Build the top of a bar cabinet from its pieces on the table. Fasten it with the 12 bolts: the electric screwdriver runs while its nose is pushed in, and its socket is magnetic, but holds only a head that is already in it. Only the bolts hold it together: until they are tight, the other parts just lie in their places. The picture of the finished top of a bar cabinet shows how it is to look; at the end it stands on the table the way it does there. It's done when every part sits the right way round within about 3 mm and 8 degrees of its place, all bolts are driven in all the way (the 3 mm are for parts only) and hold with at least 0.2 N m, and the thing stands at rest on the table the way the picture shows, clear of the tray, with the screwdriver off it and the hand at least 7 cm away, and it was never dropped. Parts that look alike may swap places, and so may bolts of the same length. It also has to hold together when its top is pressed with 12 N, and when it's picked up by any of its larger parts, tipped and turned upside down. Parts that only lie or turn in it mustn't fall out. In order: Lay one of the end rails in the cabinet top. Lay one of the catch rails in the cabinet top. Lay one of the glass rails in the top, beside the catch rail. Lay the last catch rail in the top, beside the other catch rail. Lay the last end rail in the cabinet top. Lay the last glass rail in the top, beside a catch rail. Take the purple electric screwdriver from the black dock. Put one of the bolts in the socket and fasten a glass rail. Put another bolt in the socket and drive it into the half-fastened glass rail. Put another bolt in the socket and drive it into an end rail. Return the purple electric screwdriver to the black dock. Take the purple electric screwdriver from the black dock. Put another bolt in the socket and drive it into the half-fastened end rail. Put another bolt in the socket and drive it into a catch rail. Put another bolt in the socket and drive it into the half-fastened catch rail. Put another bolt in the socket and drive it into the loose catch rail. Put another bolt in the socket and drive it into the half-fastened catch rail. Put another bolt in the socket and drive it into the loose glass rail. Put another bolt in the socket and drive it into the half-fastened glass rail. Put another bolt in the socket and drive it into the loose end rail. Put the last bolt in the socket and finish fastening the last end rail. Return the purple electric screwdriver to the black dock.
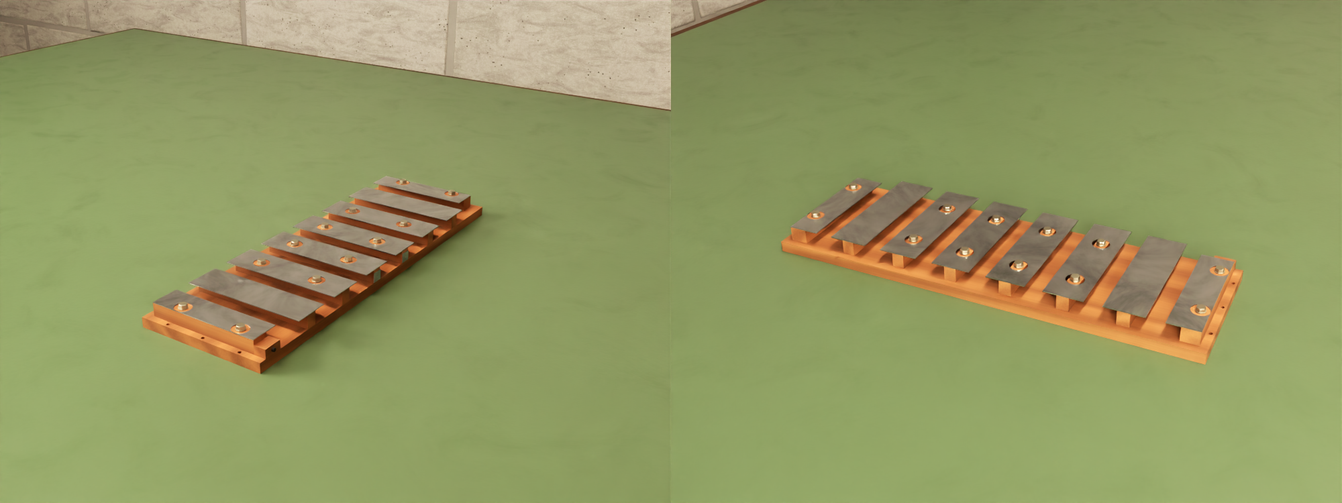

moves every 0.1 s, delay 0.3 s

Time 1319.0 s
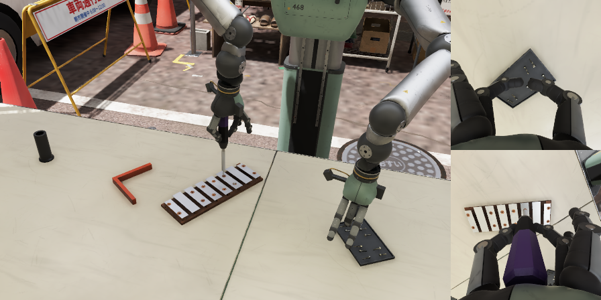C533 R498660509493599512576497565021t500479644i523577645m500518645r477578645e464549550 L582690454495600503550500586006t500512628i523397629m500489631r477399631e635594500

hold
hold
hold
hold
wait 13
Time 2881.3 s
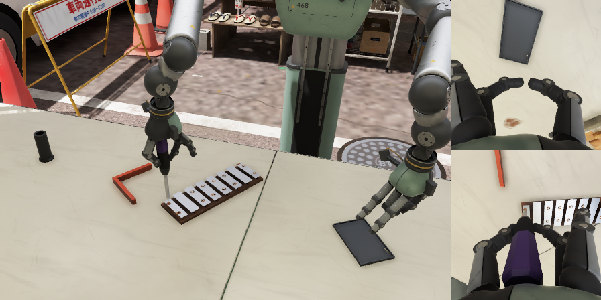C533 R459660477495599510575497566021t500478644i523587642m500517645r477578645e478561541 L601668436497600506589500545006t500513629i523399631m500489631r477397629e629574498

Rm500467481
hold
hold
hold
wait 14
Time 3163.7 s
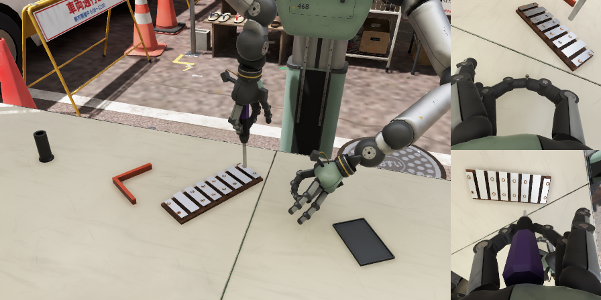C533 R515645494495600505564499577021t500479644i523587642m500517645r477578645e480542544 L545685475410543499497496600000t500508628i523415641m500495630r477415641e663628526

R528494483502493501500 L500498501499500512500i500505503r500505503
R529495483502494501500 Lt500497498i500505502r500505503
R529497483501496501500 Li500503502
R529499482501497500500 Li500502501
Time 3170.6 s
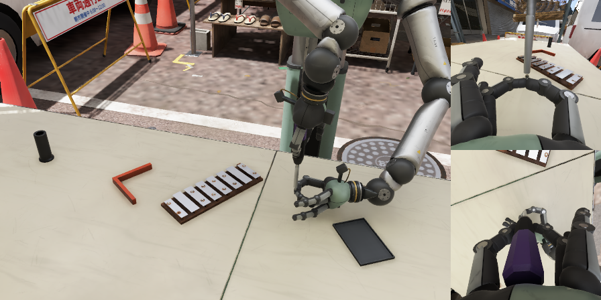C533 R546647473491599512551494586021t500479644i523587642m500517645r477578645e523552531 L547684474400500498498500600000t500507628i523423645m500495630r477423645e655635531

hold
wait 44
R500498502499501500500
R500499502499503501500
R500500501500504501500
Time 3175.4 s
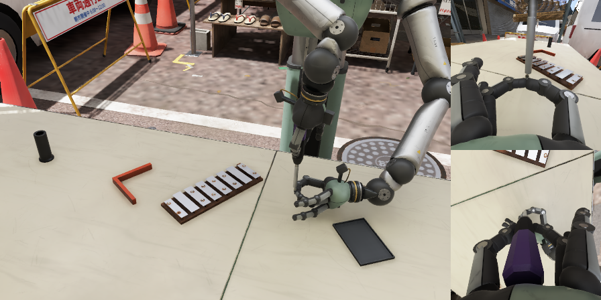C533 R546647473491599512551494586021t500479644i523587642m500517645r477578645e523552531 L547684474400500498498500600000t500507628i523423645m500495630r477423645e655635531

R500502501500503500500
R500502502
hold
hold
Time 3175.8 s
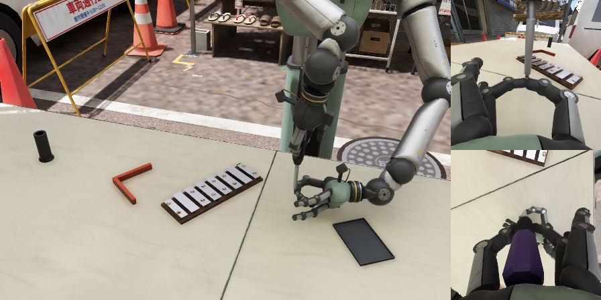C533 R547648473491599512555495583021t500479644i523587642m500517645r477578645e524553531 L547684474400500498498500600000t500507628i523423645m500495630r477423645e655635531

hold
hold
hold
hold
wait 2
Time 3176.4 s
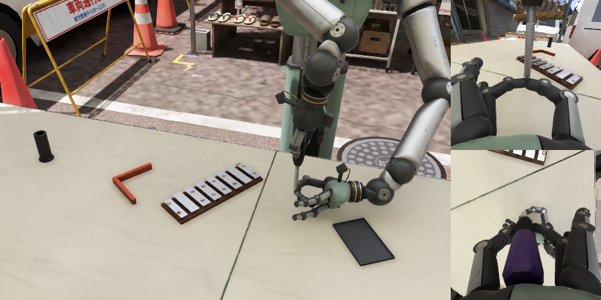C533 R547648473491599512555495583021t500479644i523587642m500517645r477578645e524553531 L547684474400500498498500600000t500507628i523423645m500495630r477423645e655635531

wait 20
R500499502
hold
R499499503
R499498503
R499496502 Li500499500r500499500
R499495502 Li500496499r500496498
Li500495498r500495498
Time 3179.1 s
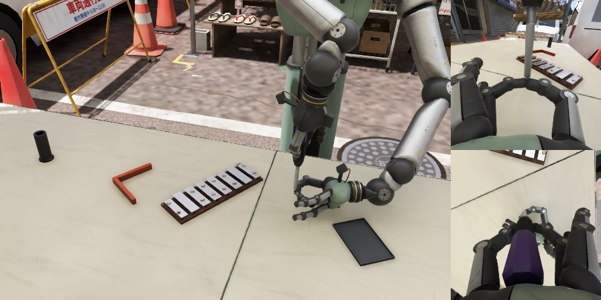C533 R547649473491599512555495583021t500479644i523587642m500517645r477578645e524553531 L547684474400500498498500600000t500507628i523423645m500495630r477423645e655635531

Li500495498r500495498
Li500498499r500498499
Li500501500r500502501
Li500503501
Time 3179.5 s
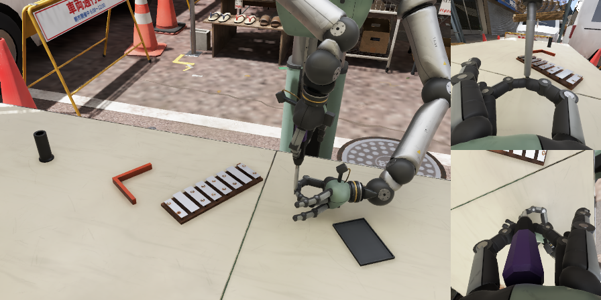C533 R547648473491599512555495583021t500479644i523587642m500517645r477578645e524553531 L547684474400500498498500600000t500507628i523419644m500495630r477419644e655635531

Li500504502r500504501
Lr500503501
Lr500502501
hold
Li500501500
R499498503
R499496503 Lr500501500
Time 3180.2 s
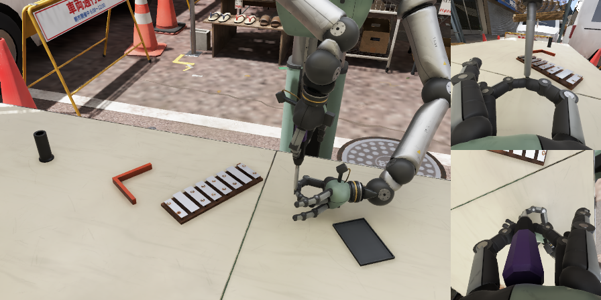C533 R547648473491599512555495583021t500479644i523587642m500517645r477578645e524553531 L547684474400500498498500600000t500507628i523422645m500495630r477421645e655635531

R499495502
R499494502
R499494503
R499495503
R499496503
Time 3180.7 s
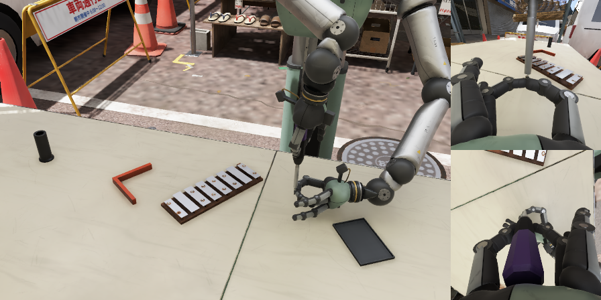C533 R547647473491599512555495583021t500479644i523587642m500517645r477578645e524552531 L547684474400500498498500600000t500507628i523422645m500495630r477423645e655635531

hold
R499497502
hold
hold
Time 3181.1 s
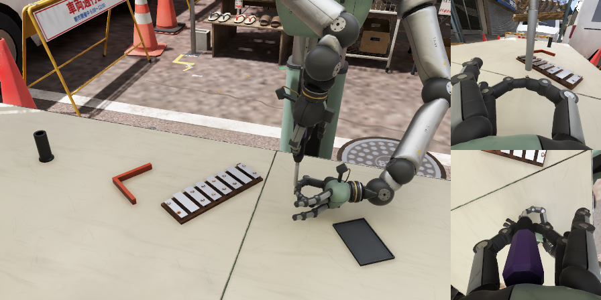C533 R547645474491599512555495583021t500479644i523587642m500517645r477578645e523551532 L547684474400500498498500600000t500507628i523422645m500495630r477423645e655635531

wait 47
R499499502
R499500502
R500501502500501500500
R500502503500502500500
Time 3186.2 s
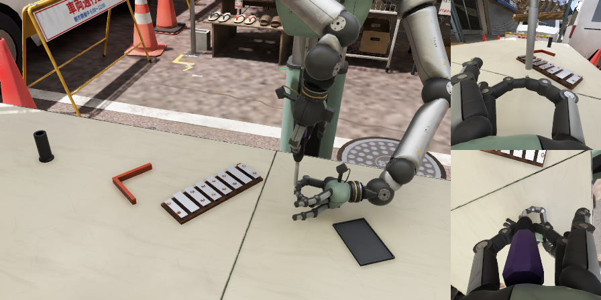C533 R547645474491599512555495583021t500479644i523587642m500517645r477578645e523551532 L547684474400500498498500600000t500507628i523422645m500495630r477423645e655635531

R499502503500502500500
hold
R499499502499501500500
hold
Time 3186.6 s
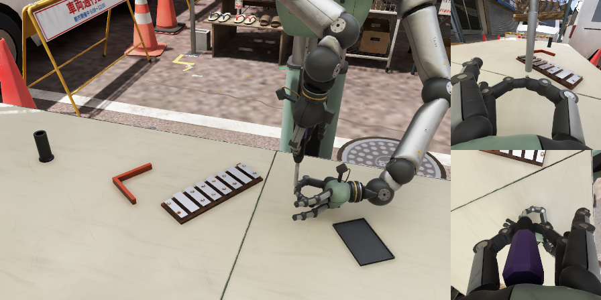C533 R547646474491599512556495582021t500479644i523587642m500517645r477578645e523552531 L547684474400500498498500600000t500507628i523422645m500495630r477423645e655635531

hold
hold
hold
hold
